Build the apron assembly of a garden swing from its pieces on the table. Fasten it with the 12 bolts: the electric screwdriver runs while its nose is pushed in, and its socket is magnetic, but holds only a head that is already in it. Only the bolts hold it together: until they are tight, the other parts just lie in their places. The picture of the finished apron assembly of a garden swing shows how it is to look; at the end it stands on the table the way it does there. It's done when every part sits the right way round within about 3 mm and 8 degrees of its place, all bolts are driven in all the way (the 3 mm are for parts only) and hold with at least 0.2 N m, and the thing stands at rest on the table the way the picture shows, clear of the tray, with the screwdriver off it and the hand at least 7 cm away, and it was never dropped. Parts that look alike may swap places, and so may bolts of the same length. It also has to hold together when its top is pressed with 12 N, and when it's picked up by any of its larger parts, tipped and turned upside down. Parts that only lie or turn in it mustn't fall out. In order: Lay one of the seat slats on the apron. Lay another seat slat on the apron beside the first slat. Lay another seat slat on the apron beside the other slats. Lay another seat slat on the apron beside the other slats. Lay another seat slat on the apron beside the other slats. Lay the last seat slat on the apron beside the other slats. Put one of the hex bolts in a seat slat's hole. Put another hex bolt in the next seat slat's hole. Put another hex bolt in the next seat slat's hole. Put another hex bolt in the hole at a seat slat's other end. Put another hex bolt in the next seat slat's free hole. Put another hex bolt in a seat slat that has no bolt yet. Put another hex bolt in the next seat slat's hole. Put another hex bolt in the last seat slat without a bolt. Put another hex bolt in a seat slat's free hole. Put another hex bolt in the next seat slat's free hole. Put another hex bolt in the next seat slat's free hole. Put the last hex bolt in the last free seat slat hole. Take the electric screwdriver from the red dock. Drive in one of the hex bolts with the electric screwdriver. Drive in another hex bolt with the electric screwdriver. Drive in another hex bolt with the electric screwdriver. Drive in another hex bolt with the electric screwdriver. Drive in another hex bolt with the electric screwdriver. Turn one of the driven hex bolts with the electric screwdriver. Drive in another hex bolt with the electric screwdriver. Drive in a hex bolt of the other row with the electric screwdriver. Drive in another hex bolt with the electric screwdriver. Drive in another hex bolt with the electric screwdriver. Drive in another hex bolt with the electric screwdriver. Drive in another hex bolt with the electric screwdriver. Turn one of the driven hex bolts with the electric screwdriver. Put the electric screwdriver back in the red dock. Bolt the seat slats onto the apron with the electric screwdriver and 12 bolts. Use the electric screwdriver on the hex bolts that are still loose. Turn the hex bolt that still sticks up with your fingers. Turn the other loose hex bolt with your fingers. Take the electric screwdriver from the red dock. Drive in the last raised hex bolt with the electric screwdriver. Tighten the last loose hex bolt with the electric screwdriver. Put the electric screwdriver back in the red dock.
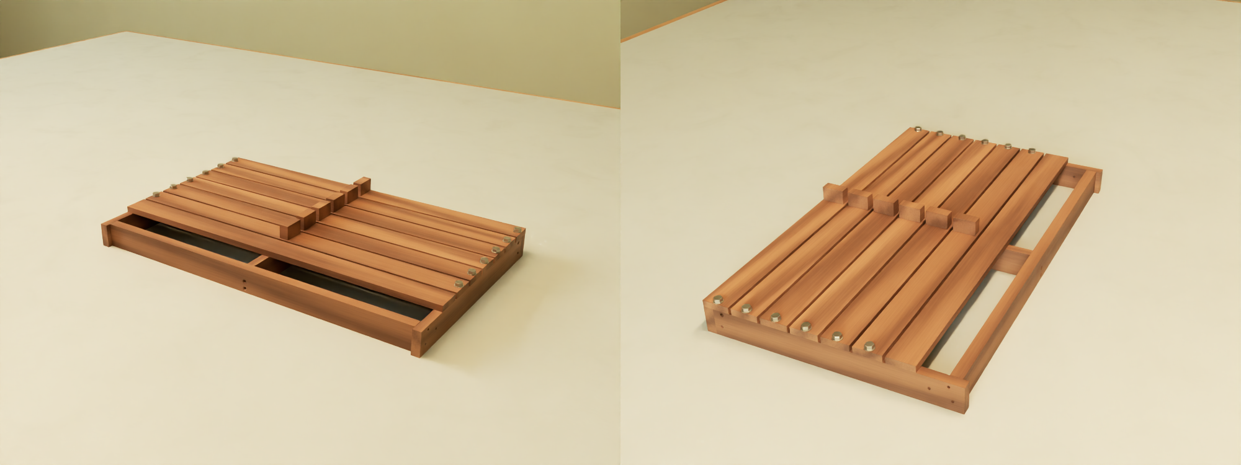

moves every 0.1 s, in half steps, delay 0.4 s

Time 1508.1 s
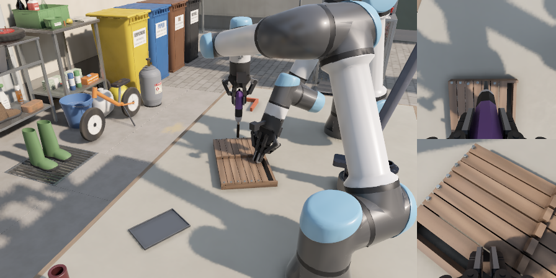C528 R541662519465590473438500578009 L527627565500600502600500508028

L500502500
L503502501
hold
L503502501
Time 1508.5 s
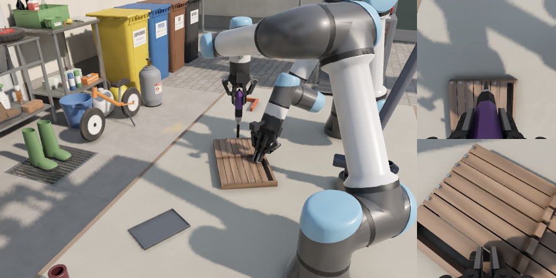C528 R541662519465590473438500578009 L527627565500600502600500508028

hold
L500504500
hold
hold
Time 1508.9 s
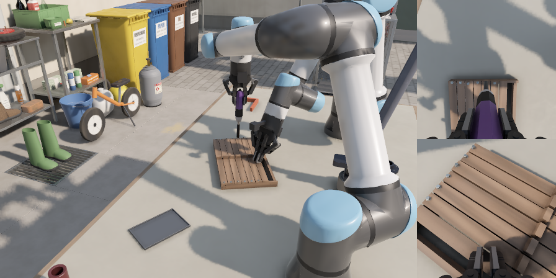C528 R541662519465590473438500578009 L528627565499600501600501508028

L500502500
hold
hold
hold
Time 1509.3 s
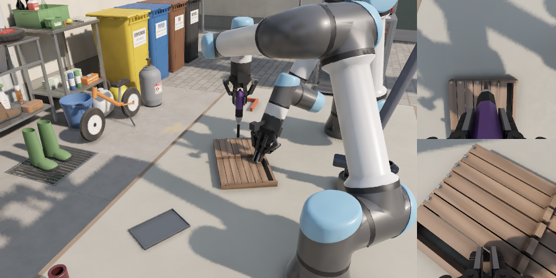C528 R541662519465590473438500578009 L528627565499600501600501508028

hold
hold
hold
hold
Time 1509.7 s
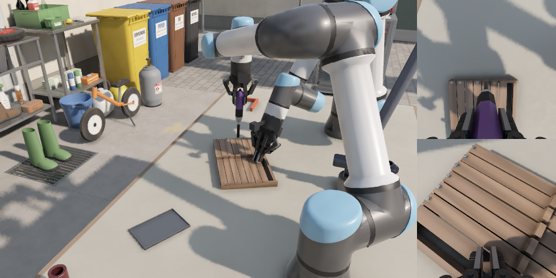C528 R541662519465590473438500578009 L528627565499600502600501508028

hold
hold
hold
hold
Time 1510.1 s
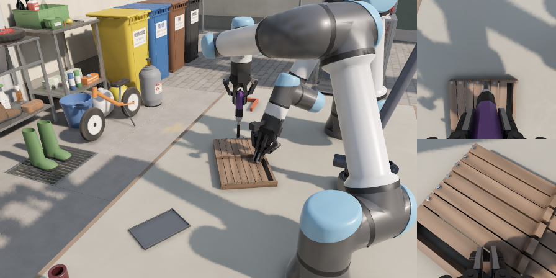C528 R541662519465590473438500578009 L528627565499600502600501508028

hold
hold
hold
hold
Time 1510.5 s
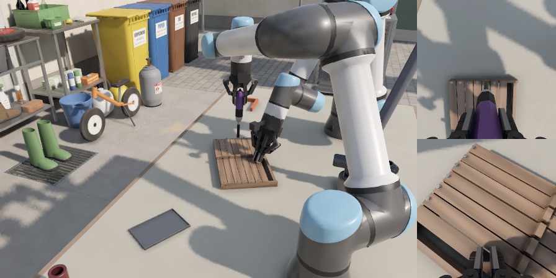C528 R541662519465590473438500578009 L528627565499600502600501508028

hold
hold
hold
hold
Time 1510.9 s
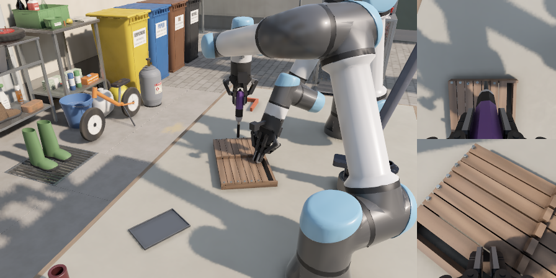C528 R541662519465590473438500578009 L528627565499600502600501508028

hold
hold
hold
hold
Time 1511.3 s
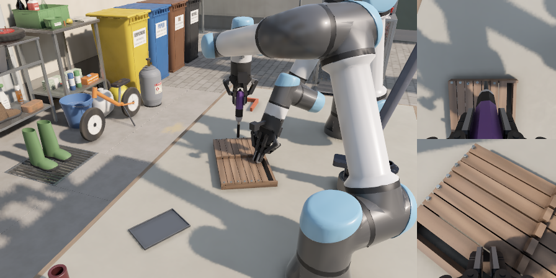C528 R541662519465590473438500578009 L528627565499600502600501508028

hold
hold
hold
hold
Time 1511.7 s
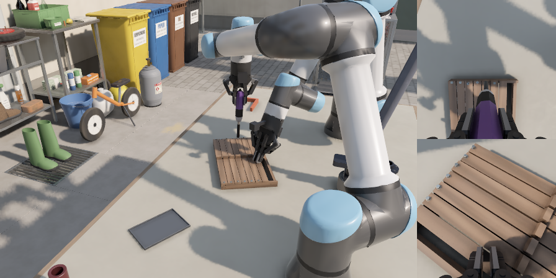C528 R541662519465590473438500578009 L528627565499600502600501508028

hold
hold
hold
hold
